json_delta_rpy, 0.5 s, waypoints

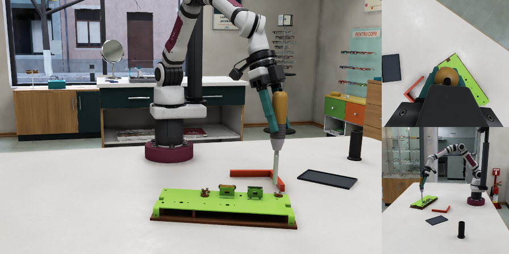R 500 171 206, 33 19 -93, 50 -87 0, 35. Camera 1318 -231 385, -95 22 -20, 23 97 1

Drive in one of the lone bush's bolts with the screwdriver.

{"arm": {"position": {"x": 0.6, "y": 10.0, "z": -14.4}, "rotation": {"roll": 0.3, "pitch": -0.1, "yaw": 0.1}, "grip": 0.02}}
